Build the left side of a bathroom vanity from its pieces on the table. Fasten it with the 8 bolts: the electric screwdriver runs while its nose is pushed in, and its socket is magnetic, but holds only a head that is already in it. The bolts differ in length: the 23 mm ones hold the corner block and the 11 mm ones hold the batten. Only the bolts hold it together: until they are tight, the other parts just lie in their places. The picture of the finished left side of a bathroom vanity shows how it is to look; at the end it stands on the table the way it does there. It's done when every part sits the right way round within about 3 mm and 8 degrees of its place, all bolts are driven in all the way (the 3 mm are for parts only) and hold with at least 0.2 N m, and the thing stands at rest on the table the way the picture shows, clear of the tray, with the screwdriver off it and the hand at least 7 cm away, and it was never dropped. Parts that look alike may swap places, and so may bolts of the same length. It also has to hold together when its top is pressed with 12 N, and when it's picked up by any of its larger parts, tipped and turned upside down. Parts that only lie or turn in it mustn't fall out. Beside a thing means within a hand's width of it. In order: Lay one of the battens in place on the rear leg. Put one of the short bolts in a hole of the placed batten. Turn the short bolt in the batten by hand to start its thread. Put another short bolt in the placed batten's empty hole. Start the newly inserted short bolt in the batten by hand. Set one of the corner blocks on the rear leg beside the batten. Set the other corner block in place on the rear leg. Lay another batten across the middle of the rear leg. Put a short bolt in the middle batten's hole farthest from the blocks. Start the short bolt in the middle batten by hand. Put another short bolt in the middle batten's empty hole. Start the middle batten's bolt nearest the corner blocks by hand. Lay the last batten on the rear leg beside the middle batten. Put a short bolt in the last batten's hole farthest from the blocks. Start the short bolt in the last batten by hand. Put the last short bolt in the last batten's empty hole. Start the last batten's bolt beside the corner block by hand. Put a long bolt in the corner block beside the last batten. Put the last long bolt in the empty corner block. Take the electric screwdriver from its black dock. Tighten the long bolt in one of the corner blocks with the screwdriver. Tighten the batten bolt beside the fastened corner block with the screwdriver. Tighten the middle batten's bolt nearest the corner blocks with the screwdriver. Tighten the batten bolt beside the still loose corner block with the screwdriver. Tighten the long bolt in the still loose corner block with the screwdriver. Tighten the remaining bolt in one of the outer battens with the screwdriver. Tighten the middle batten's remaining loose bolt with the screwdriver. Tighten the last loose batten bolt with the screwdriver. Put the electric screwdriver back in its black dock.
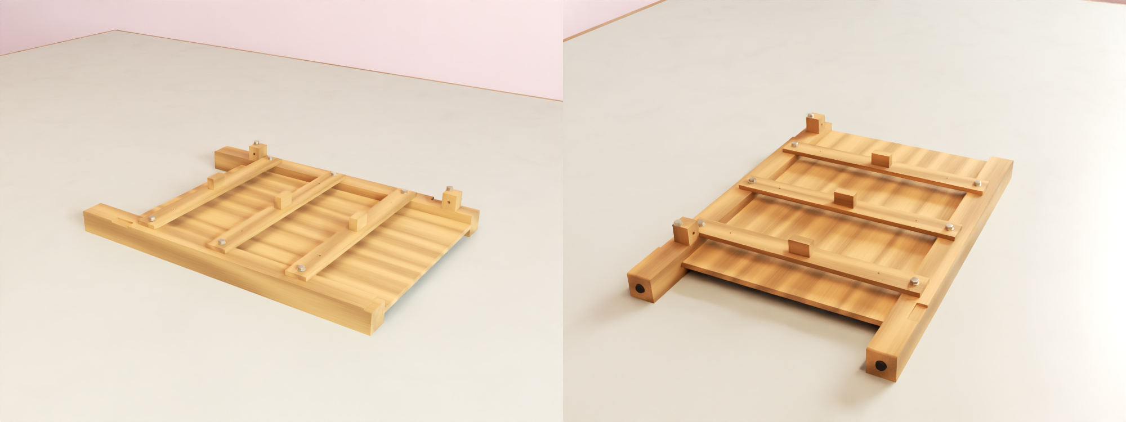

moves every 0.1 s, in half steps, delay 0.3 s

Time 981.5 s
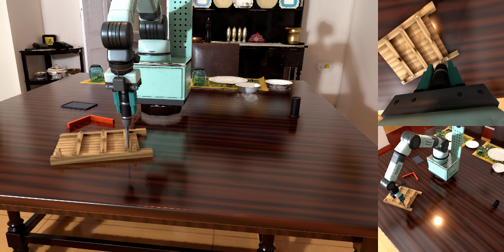C519 R452567484503598520599499489034e454462539

hold
hold
hold
hold
hold
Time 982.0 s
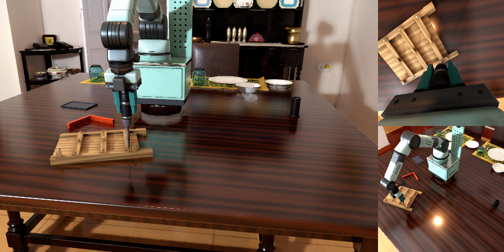C519 R452567484503598520599499489034e454462539

hold
hold
hold
hold
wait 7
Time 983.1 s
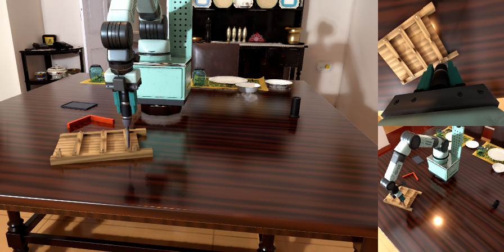C519 R452567484503598520599499489034e454462539

hold
hold
hold
hold
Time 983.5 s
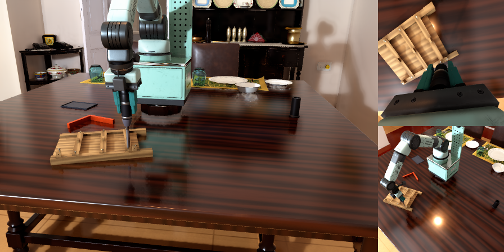C519 R452567484503598520599499489034e454462539

hold
hold
hold
hold
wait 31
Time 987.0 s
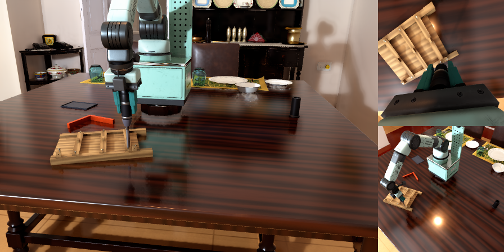C519 R452567484503598520599499489034e454462539

hold
hold
R500502500
R500506500
R501508498
R503508499
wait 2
R503506499
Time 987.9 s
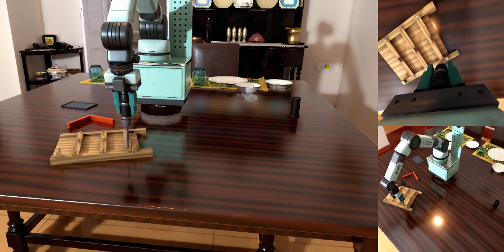C519 R451567484502598520599500489034e454462538

hold
hold
R504506501
hold
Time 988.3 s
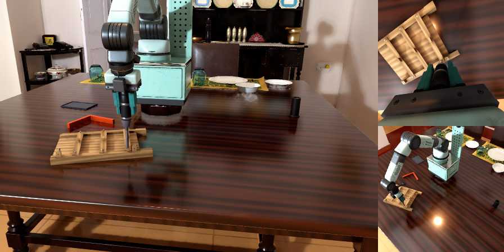C519 R451568484502598520599501489034e454463538

hold
R504506501
hold
hold
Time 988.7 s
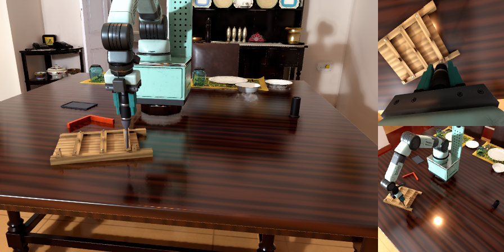C519 R451568484502598520599501489034e455463538

R504508501
hold
R504506501
hold
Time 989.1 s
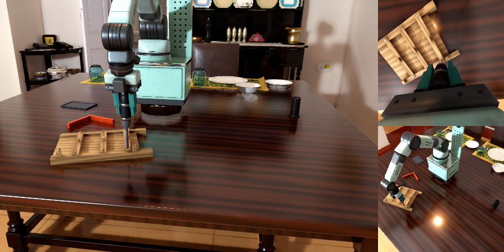C519 R451568484502598520599501489034e455463538

hold
hold
hold
hold
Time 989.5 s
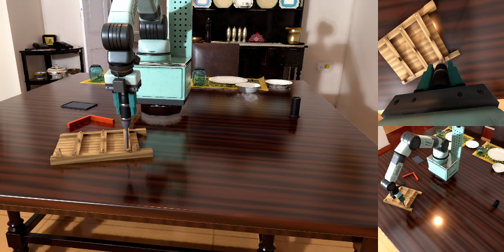C519 R451568484501598520599501489034e455463538

hold
hold
R503504502
R503500502
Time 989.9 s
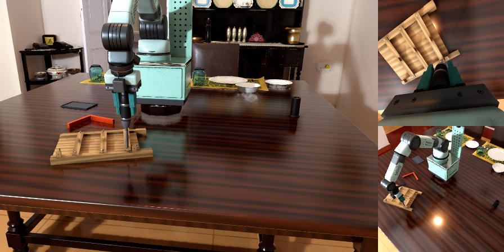C519 R451568484501598520599501489034e455463538

R503498502
hold
R504500501
hold
